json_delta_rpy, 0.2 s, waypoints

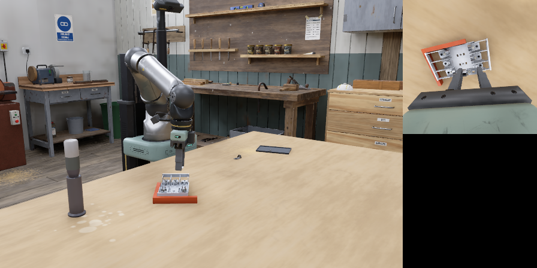R 521 -386 81, -5 -3 -100, -52 86 0, 34. Base. Camera 1265 -1222 430, -60 77 -22, 79 62 0

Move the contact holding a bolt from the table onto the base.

{"arm": {"position": {"x": -1.0, "y": 15.3, "z": -10.0}, "rotation": {"roll": 0.0, "pitch": 0.0, "yaw": 5.5}, "grip": 0.28}}
